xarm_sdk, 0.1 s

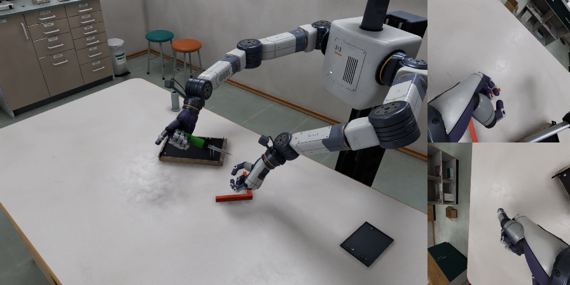R 820 61 234, 39 89 -22, 44 -39 -81, 0, tips 54 100 78, 23 34 62, 5 29 64, -11 31 69, -28 42 75. L 649 121 97, 52 -73 -45, -49 -68 54, 3, tips 18 -34 106, 18 -61 107, 6 -44 74, -10 -40 66, -21 -39 59. Base. Camera 1034 867 856, -32 -74 -59, -92 39 0
right.set_servo_cartesian([819.6, 61.4, 234.2, -105.5, -33.0, -14.8])
right.set_gripper_position(0)
right.move_thumb(54.1, 100.4, 77.8)
right.move_index(22.9, 34.1, 61.6)
right.move_middle(5.2, 28.7, 63.7)
right.move_ring(-11.0, 31.3, 69.4)
right.move_little(-28.1, 41.7, 74.8)
left.set_servo_cartesian([649.1, 120.7, 97.3, 129.6, -45.6, 5.2])
left.set_gripper_position(30)
left.move_thumb(17.8, -33.7, 105.8)
left.move_index(18.3, -60.6, 107.0)
left.move_middle(6.4, -43.6, 74.0)
left.move_ring(-9.7, -40.0, 65.7)
left.move_little(-21.1, -38.8, 59.4)
base.move(0.0, 0.0, 0.0)

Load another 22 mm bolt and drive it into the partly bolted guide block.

right.set_servo_cartesian([780.4, 49.6, 266.3, -96.8, -33.7, -6.2])
right.move_index(22.4, 35.1, 61.2)
right.move_middle(5.2, 32.3, 59.1)
right.move_ring(-10.8, 33.1, 66.4)
right.move_little(-28.3, 42.5, 74.2)
left.set_servo_cartesian([655.6, 136.9, 101.1, 119.5, -38.4, 24.8])
left.set_gripper_position(0)
left.move_thumb(18.9, -48.1, 98.2)
left.move_index(20.4, -47.8, 99.9)
left.move_middle(6.3, -43.6, 71.5)
left.move_ring(-9.7, -40.5, 63.2)
left.move_little(-21.1, -39.3, 56.9)
